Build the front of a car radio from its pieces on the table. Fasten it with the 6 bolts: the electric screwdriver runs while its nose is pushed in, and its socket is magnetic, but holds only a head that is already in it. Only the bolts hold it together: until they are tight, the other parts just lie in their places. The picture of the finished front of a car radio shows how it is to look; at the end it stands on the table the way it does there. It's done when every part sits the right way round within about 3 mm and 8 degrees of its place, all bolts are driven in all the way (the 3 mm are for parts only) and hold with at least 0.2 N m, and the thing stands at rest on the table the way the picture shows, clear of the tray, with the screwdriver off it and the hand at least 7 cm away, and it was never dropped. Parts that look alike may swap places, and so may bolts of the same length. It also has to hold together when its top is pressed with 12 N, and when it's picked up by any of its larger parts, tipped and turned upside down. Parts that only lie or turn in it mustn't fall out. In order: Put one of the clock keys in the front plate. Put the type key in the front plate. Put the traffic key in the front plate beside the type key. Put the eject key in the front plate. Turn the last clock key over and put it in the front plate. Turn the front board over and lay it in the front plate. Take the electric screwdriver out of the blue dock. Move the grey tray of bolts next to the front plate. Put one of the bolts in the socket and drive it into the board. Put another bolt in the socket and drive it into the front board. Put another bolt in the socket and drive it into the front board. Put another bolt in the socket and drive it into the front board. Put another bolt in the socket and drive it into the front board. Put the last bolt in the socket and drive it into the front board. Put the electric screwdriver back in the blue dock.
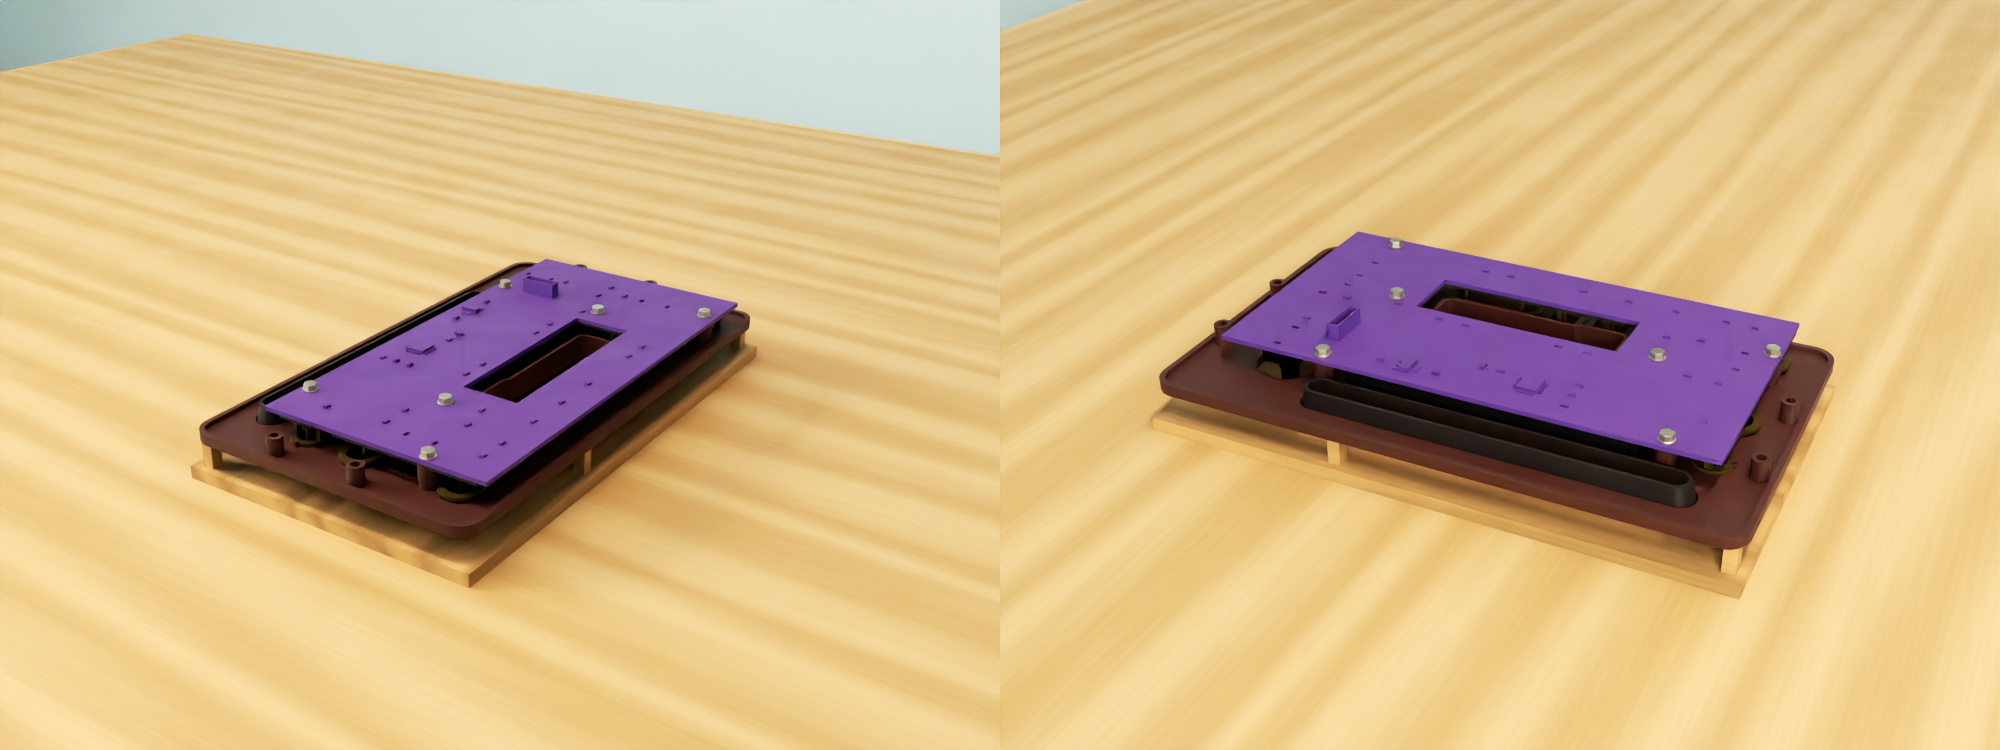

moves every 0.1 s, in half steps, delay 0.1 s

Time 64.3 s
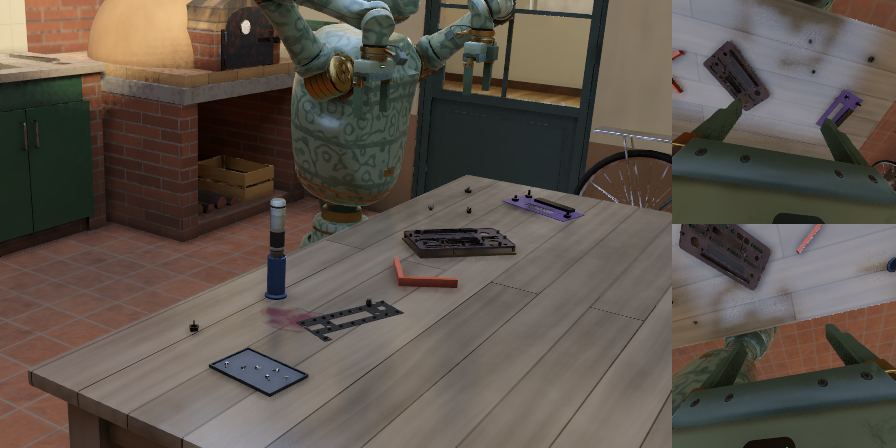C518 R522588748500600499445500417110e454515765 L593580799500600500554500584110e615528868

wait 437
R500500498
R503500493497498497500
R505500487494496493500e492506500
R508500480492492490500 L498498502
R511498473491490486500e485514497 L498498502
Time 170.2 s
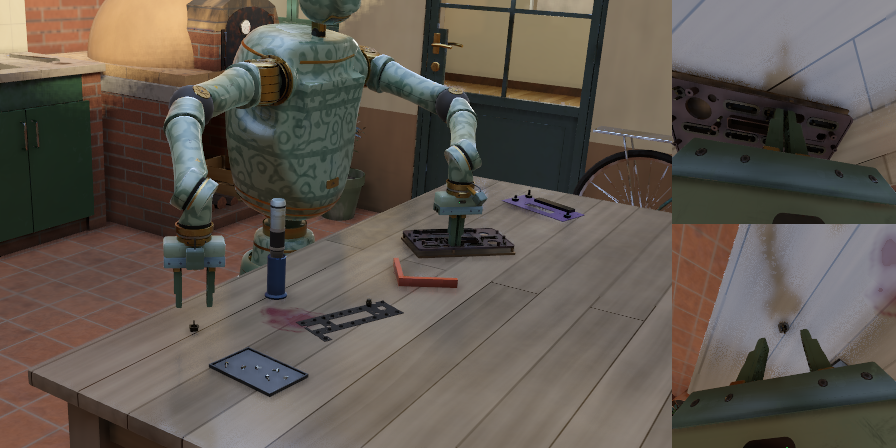C518 R438658612499600500598501519046e426576678 L578665737500600500403500477007e579590807

L498494502
L500488500
L500478500
L498468502
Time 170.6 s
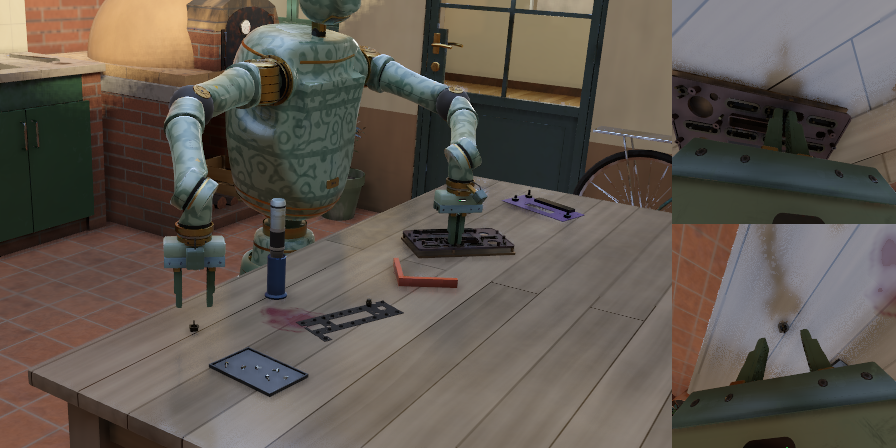C518 R438658612499600500598501519046e426576678 L578662737500600500403500477007e580589807

L498460502
L500458500500500500527
L500470500
L498482500
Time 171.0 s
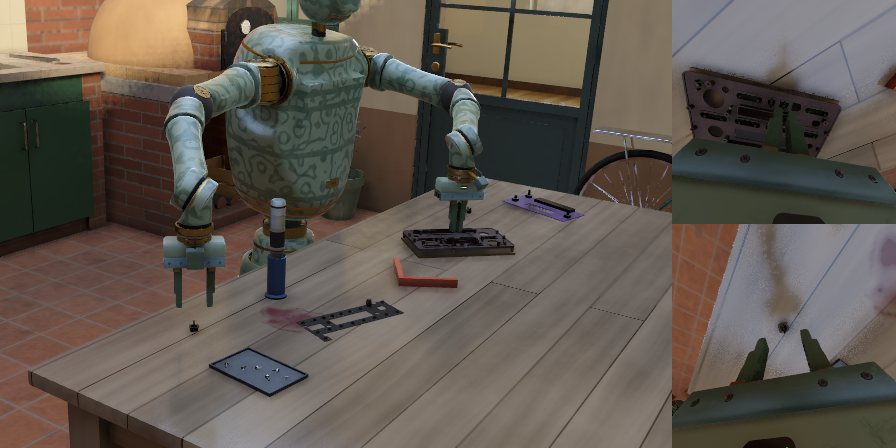C518 R438658612499600500598501519046e425576678 L578655737500600500403500477034e581584808

L500490500
hold
hold
hold
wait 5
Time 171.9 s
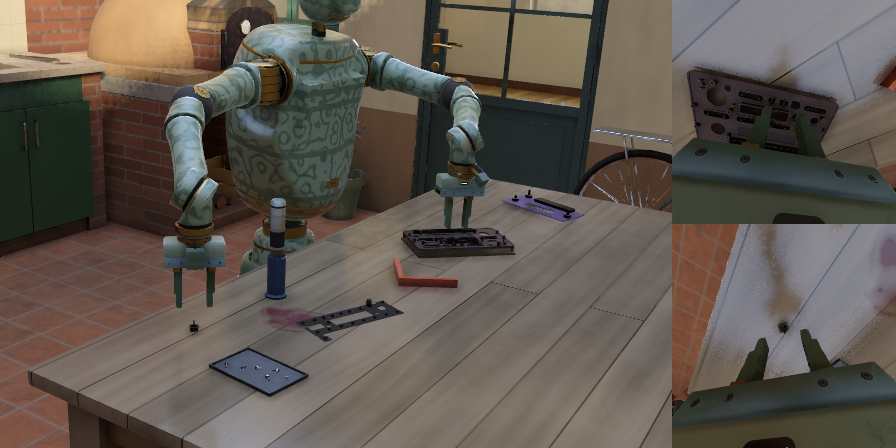C518 R438658612499600500598501519046e426576678 L578654737500600500403500477034e582583808

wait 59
L498500502500500500496
L501500512
L506498525500498500500
L514498546500496500500
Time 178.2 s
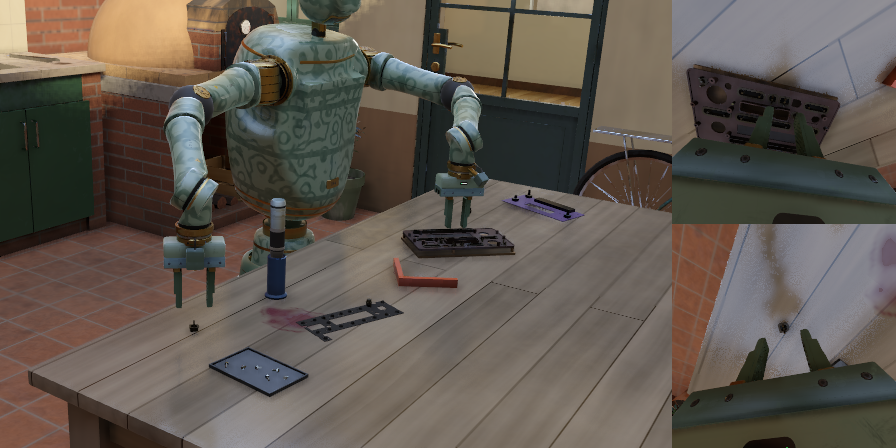C518 R438658612499600500598501519046e426576678 L578654740500600500403500476030e583583810

L521498567500496500500
L525498587500494500500
L526500601500492500503
L527500605500492500500
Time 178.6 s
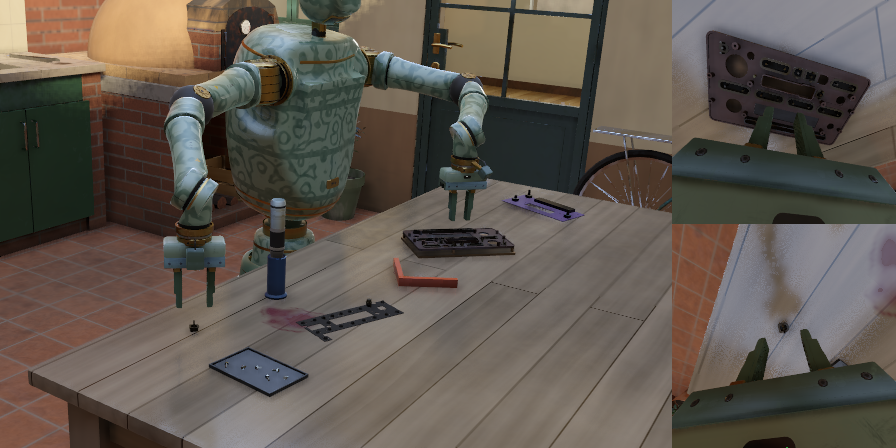C518 R438658612499600501598501519046e426576678 L583653754500600500404500473030e590582822

L527500605502492502496
L526500603502494502500
L529500604500494500500
L529498604500492500500
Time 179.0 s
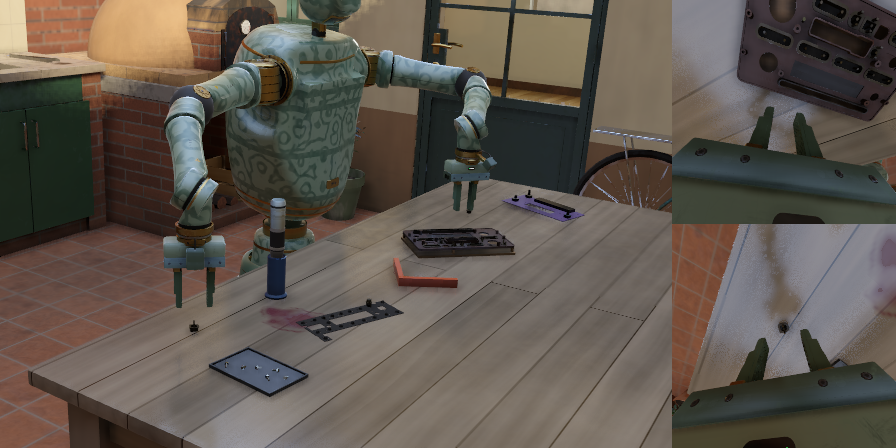C518 R438658612499600501598501519046e426576678 L589653777500600500405500468029e596580845

L528498602502492502500
L528498602502494502500
R500500500 L531498604502494500500
L532498608500492500500
